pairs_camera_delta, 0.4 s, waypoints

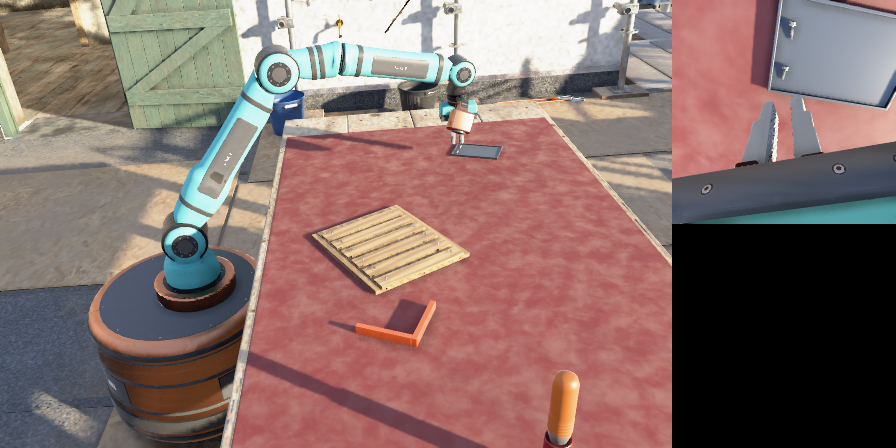R 388 -271 1979, 8 85 52, 100 -7 -4, 15. Base. Camera 832, -8 -87 -49

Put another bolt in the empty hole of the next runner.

position x=+20 y=-15 z=+54 rotation rx=-1.2 ry=+13.5 rz=+7.9 | base forward=+0 left=+0 turn_left=+0.0
